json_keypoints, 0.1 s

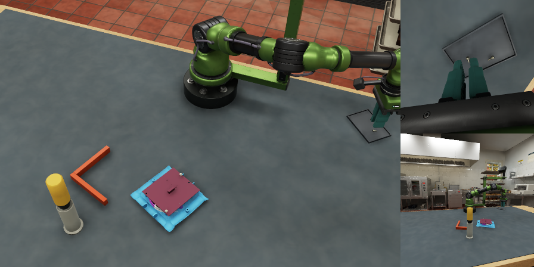R 1 506 50, 1 0 -100, -92 -39 -1, 12. Camera 990 333 993, -61 -23 -76, -35 94 0
{"arm": {"points": [0.6, 506.0, 170.3, 16.1, 512.7, 50.4, -13.6, 500.2, 50.2]}}

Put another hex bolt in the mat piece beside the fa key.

{"arm": {"points": [3.1, 502.7, 162.3, 17.5, 509.1, 42.3, -12.1, 496.4, 42.4]}}
